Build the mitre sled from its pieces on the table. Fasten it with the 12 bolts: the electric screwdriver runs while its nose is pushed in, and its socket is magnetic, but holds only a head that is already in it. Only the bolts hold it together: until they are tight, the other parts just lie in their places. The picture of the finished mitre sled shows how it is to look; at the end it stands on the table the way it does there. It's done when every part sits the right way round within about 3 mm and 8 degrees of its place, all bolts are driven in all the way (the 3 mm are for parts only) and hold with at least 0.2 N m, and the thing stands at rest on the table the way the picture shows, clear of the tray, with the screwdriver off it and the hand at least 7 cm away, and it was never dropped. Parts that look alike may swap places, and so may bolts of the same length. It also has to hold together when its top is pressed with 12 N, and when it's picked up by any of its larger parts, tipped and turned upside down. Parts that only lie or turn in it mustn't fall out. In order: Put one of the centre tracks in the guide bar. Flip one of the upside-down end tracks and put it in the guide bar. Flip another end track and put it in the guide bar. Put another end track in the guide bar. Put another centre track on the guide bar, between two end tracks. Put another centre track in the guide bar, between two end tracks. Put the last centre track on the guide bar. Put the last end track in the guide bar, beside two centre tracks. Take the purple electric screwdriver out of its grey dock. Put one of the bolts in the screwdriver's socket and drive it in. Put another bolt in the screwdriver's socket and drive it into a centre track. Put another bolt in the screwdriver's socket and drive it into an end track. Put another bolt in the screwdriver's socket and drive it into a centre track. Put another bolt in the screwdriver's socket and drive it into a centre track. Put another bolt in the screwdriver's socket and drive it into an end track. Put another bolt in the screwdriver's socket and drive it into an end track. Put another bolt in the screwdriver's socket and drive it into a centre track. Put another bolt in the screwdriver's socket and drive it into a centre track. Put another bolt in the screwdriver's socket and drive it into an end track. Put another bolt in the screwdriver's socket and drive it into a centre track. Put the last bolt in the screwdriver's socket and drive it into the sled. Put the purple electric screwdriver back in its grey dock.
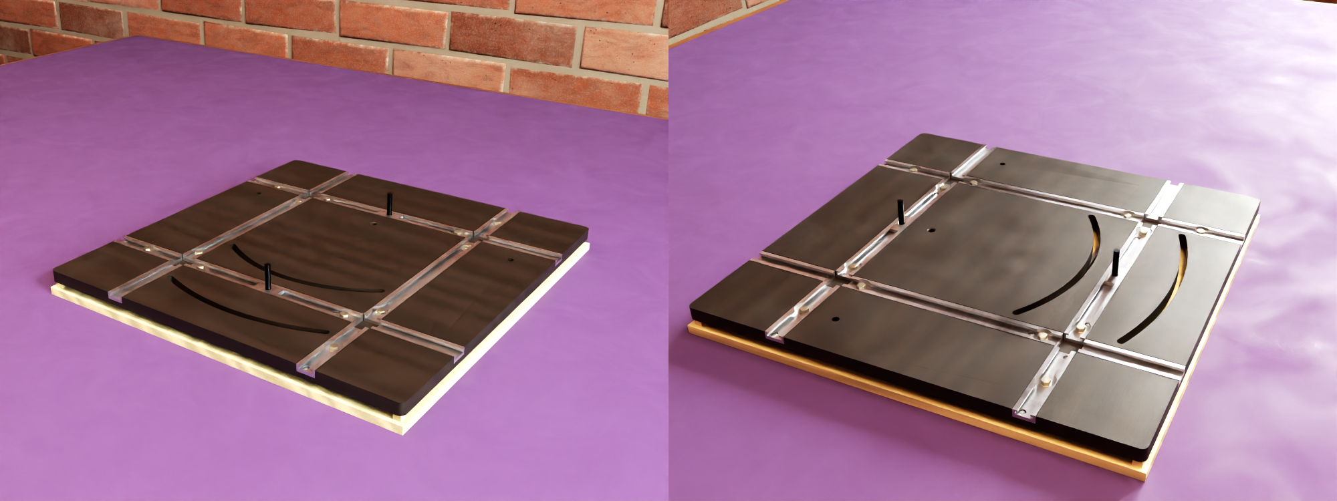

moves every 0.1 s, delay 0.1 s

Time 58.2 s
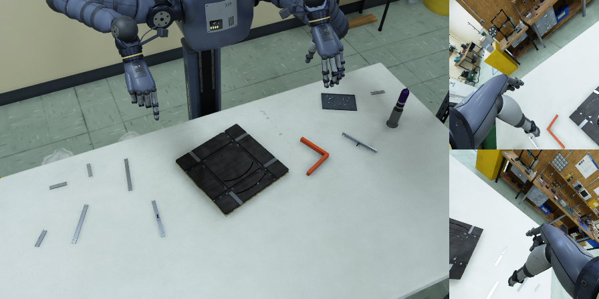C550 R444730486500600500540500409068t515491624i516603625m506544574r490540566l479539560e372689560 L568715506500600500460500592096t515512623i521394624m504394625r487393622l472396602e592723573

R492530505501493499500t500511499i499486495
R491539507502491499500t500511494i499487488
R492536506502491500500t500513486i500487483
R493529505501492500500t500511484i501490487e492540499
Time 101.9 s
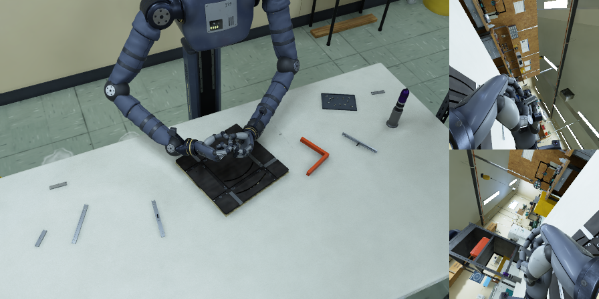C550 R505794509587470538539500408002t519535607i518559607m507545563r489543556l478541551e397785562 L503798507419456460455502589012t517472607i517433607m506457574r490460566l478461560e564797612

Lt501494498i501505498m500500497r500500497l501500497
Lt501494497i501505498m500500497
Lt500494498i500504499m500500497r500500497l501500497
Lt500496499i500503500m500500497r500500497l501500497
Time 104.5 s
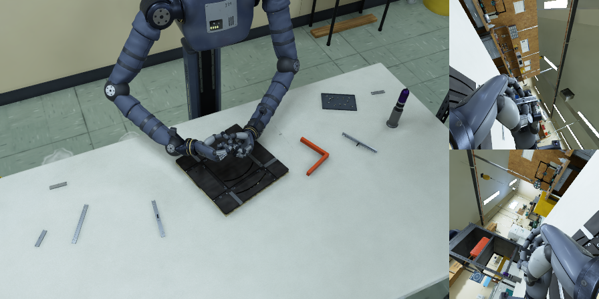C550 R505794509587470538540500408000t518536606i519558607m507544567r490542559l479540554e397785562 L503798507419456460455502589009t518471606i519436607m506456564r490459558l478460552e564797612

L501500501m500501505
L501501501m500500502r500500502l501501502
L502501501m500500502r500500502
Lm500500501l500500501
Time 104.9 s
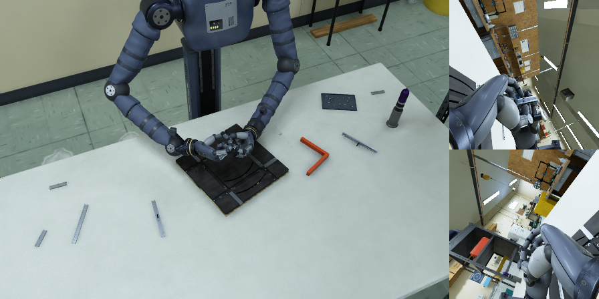C550 R505794509588470538539500408000t518536606i519558607m507544567r490542559l479540554e397785562 L503799507419456460455502589011t518472606i518435607m506457569r490460561l479461555e564797613

L501501500m500500502r500500502l500500502
Lt500498501i500502501m500500504r500499504l500500504
Lt500498500i500501500m500500503
Lt500496499i500503499m500499500r500499501l500499501
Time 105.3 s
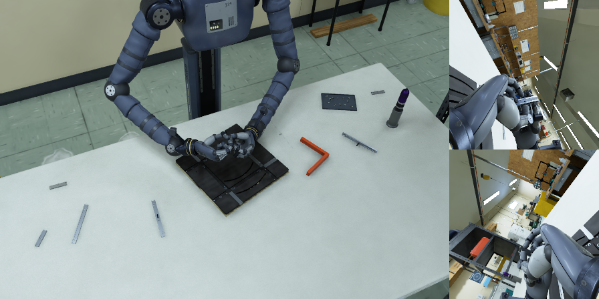C550 R505794509587470538539500408000t518536606i519558607m507544567r490542559l479540554e397785562 L503799507419456460455502589009t518471606i518436608m506457573r490460564l479461558e565797612

Lt500494497i501506497m500500497r500500497l501499497
Rt501504498 Li501505498m500500497r500500497l501499497
Lt501496499i501504499m500500497r500500497
Lt500496499m500500497r500500497l500500498
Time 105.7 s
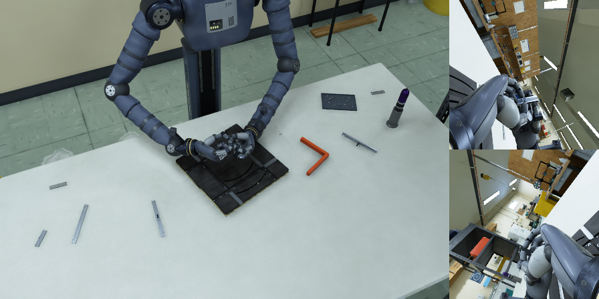C550 R505794508588470538539500408000t518536606i519558607m507544567r490542559l479540554e397785562 L503799507419456460455502589003t518466605i518440605m506457570r490460562l479460556e565797613

Li500503500m500500497l500500498
Lt500495498i500504499m500500497r500500497l500500498
Lm500500497r500499497l500499498
Lt501494498i501505499m500500497l500499498
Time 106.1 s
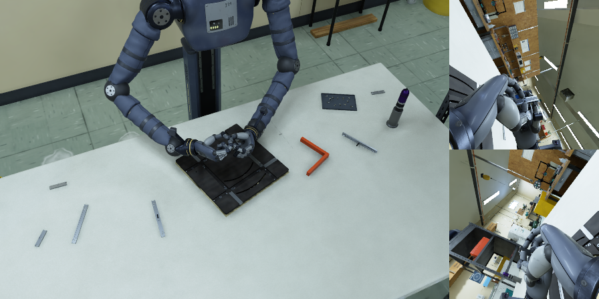C550 R505794508588470538539500408000t518536606i519558607m507544567r490542559l479540554e397785562 L503799507419456460455502589002t518466605i518441606m506456567r490460559l479460554e565797613

Lm500500497r500499498l500499498
Lm500499498
Lr500499499l500499499
Lm500499499
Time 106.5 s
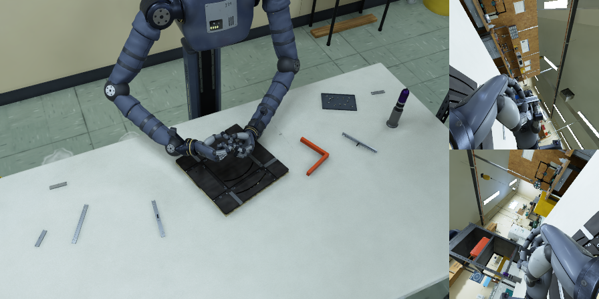C550 R505794508588470538539499408000t518536606i519558607m507544567r490542559l479540554e397785562 L503799507419456460455502589003t518466606i519441607m506455563r490458557l478458551e565797613

Rt500503499i500497499 Lr499499499
Rt500501499i500499499 Lr499499499
Rt500499500i500501500
Rt500498500i500502500
Rt500496500i500503500
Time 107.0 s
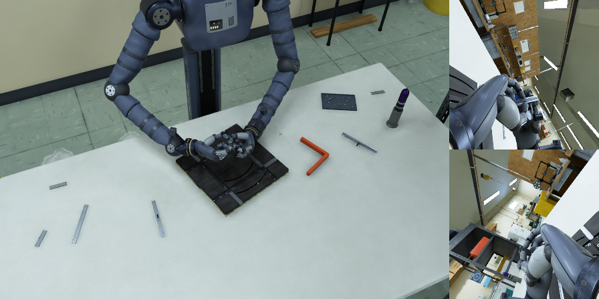C550 R505794508588470538540500408001t518535606i519559607m507544567r490542559l479540554e397785562 L503799507419456460455502589003t518466606i519441607m506455563r490457556l478458551e565797613

Rt500495500i499504500
Rt500495501i499506500m500500503r500500502l500500502
Rt500496500i499506501m500500505r500498503
Ri499505501m500500506r500498504
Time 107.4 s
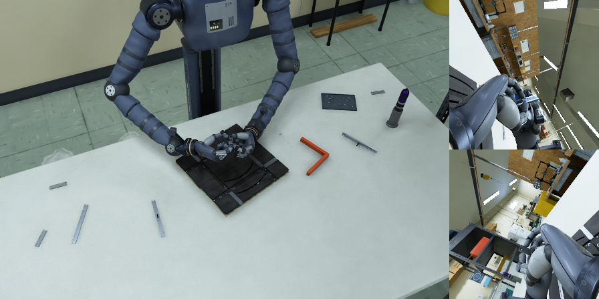C550 R505794509588470538540500408010t518530607i518565607m507544569r490541561l478540555e397785562 L503799507419456460455502589002t518466606i519441607m506455563r490457556l478458551e565797612

Ri500502501l500500502 Lt500493497i501506497
Rt499499500i500499500m500500503r500500502
Rr500500502l500500502
Ri500499500l500500502
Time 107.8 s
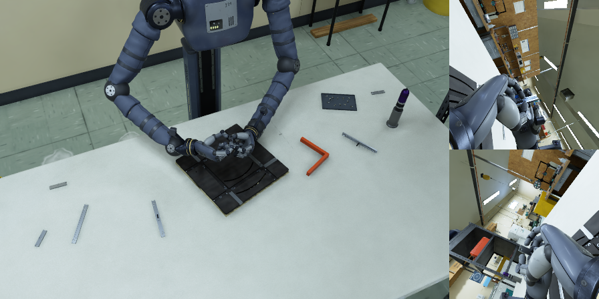C550 R505794509587470538539500408012t517528606i517566608m507544574r490540565l478540558e397785562 L503799507419456460455502589002t518465606i519441608m506455563r490457556l478458551e564797612

Rr500500502
hold
R498501499l501499501
R496501499
R490503497
R485505494
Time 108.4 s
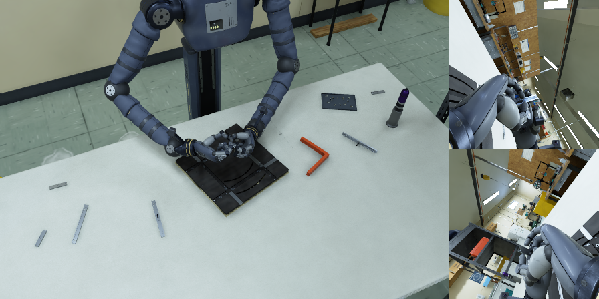C550 R504794508588470538539500408012t517528606i517566608m507544574r490540566l479539559e396785562 L503799507419456460455502589002t518465606i519441608m506455563r490457556l478458551e564797612

R480507491
R476508490
R479507492
R486505495
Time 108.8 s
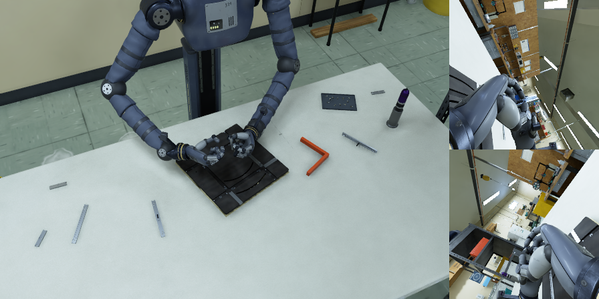C550 R495797504588470538539500408012t517528606i517566608m507544574r490540566l479539559e394782561 L503799507419456460455502589002t518465606i519441608m506455563r490457556l478458551e565797612

R493502497
hold
R500500500
hold
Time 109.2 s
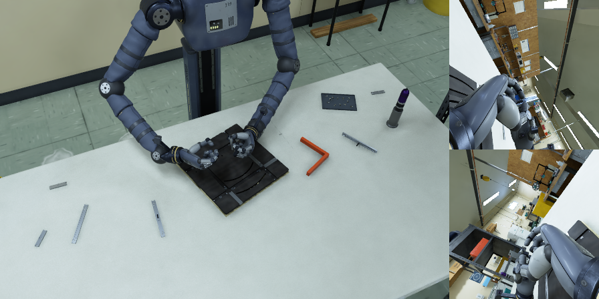C550 R492798503588470538539500408012t517528606i517566608m507544574r490540566l479539559e393782561 L503799507419456460455502589002t518465606i519441608m506455563r490457556l478458551e565797612

hold
L500498500
L500494500
L501489500
R500500500 L501482501
L500482501
